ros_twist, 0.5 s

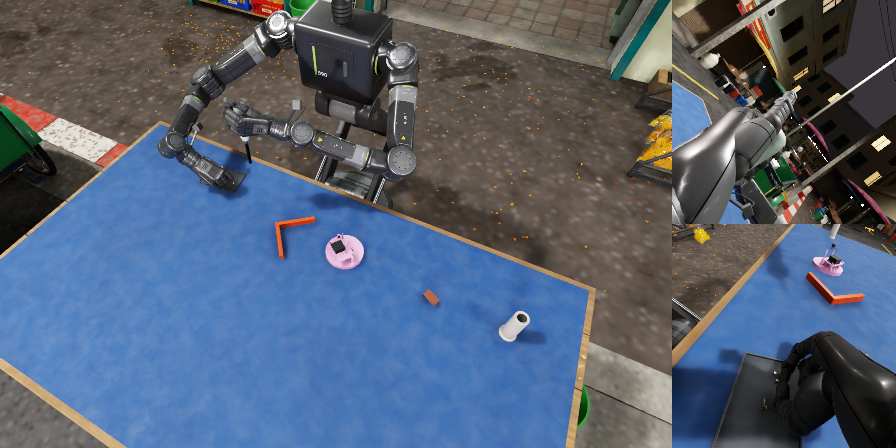R 469 -242 21, -35 4 -94, 9 100 1, 0, tips 19 38 106, 21 51 108, 7 45 62, -10 43 56, -22 41 51. L 448 -142 376, -28 -93 23, -95 25 -17, 0, tips 68 -95 78, 21 -47 88, 5 -44 83, -11 -37 76, -29 -44 73. Base. Camera 1131 563 1065, -52 -28 -81, -46 89 -1

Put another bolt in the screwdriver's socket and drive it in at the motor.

right_twist: {linear: {x: 0.000, y: 0.035, z: 0.046}, angular: {x: 0.07, y: 0.10, z: -0.15}}
right_gripper: {position: 0.000}
right_thumb: {thumb_x: 0.000, thumb_y: 0.000, thumb_z: 0.000}
right_index: {index_x: 0.000, index_y: 0.000, index_z: 0.000}
right_middle: {middle_x: 0.000, middle_y: 0.000, middle_z: 0.000}
right_ring: {ring_x: 0.000, ring_y: 0.000, ring_z: 0.000}
right_little: {little_x: 0.000, little_y: 0.000, little_z: 0.000}
left_twist: {linear: {x: -0.103, y: 0.030, z: -0.087}, angular: {x: -0.03, y: -0.53, z: -0.37}}
left_gripper: {position: 0.000}
left_thumb: {thumb_x: 0.000, thumb_y: 0.000, thumb_z: 0.000}
left_index: {index_x: 0.000, index_y: 0.000, index_z: 0.000}
left_middle: {middle_x: 0.000, middle_y: 0.000, middle_z: 0.000}
left_ring: {ring_x: 0.000, ring_y: 0.000, ring_z: 0.000}
left_little: {little_x: 0.000, little_y: 0.000, little_z: 0.000}
cmd_vel: {linear: {x: 0.000, y: 0.000}, angular: {z: 0.000}}
